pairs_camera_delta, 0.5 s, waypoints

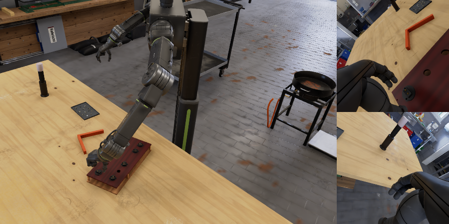R -405 -329 1968, -7 82 57, -96 11 -28, 42, tips 12 12 104, 20 67 105, 5 67 105, -8 34 55, -18 33 50. L -287 227 1279, -9 81 58, 83 39 -41, 42, tips 13 -12 105, 20 -67 106, 6 -67 106, -8 -34 55, -18 -33 50. Base. Camera 1787, 8 -82 -57

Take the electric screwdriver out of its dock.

R: position x=+3 y=+0 z=-2 rotation rx=+0.1 ry=+0.0 rz=+0.0 grip=-1 thumb thumb_x=+0 thumb_y=+0 thumb_z=+0 index index_x=+0 index_y=+0 index_z=+0 middle middle_x=+0 middle_y=+0 middle_z=+0 ring ring_x=+0 ring_y=+0 ring_z=+0 little little_x=+0 little_y=+0 little_z=+0 | L: position x=+2 y=+1 z=-2 rotation rx=+0.2 ry=+0.0 rz=+0.1 grip=+1 thumb thumb_x=+0 thumb_y=+0 thumb_z=+0 index index_x=+0 index_y=+0 index_z=+0 middle middle_x=+0 middle_y=+0 middle_z=+0 ring ring_x=+0 ring_y=+0 ring_z=+0 little little_x=+0 little_y=+0 little_z=-1 | base forward=+11 left=-11 turn_left=+0.0
